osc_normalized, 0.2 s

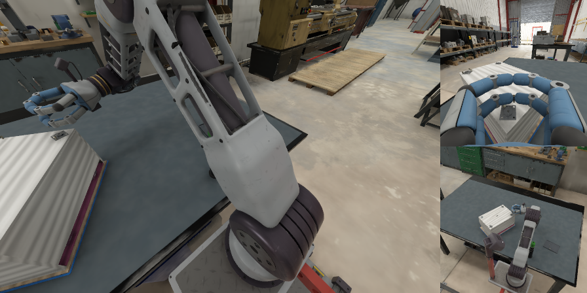R 835 281 220, -32 94 -9, 95 32 1, 0, tips 18 -7 130, 18 6 130, -18 9 131, -18 -9 131. Base. Camera 311 138 433, 53 -45 -72, -65 -76 0

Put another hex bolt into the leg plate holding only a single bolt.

[0.009, -0.025, -0.031, -0.010, -0.001, 0.000, 1.00, 0.000, 0.000, 0.000, 0.000, 0.000, 0.000, 0.000, 0.000, 0.000, 0.000, 0.000, 0.000, 0.000, 0.000, 0.000]
